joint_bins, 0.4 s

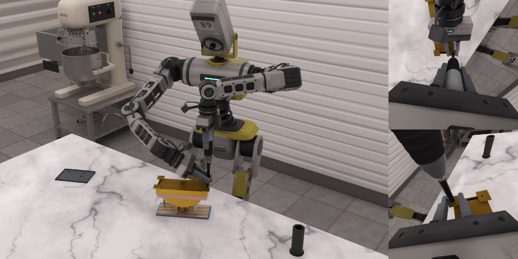R joints 65 14 -80 69 -60 54 -73, 452 115 132, -22 82 -53, 96 26 0, 25. L joints 114 31 -106 97 -71 84 -28, 447 116 273, 1 0 -100, -100 0 -1, 31. Torso joints 410. Base. Camera 1891 715 1031, -83 -38 -41, -41 91 -2

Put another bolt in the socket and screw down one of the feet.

128 128 128 128 128 128 128 1 128 128 128 128 128 127 128 48 128 128 128 128
